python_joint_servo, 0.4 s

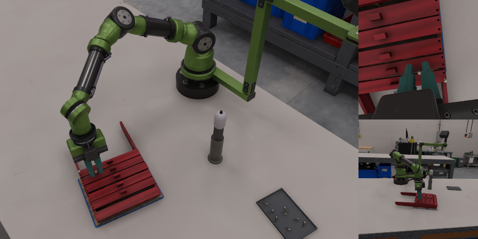R joints 18 61 57 70 -67 81 -64, 534 127 70, 3 14 -99, 97 -25 -1, 14. Camera 744 731 910, -45 -51 -73, -75 67 0
arm.servo_j([0.323, 1.063, 1.001, 1.217, -1.178, 1.405, -1.110])
arm.gripper.move(0.014)

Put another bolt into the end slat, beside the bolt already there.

arm.servo_j([0.330, 1.072, 0.996, 1.231, -1.178, 1.383, -1.101])
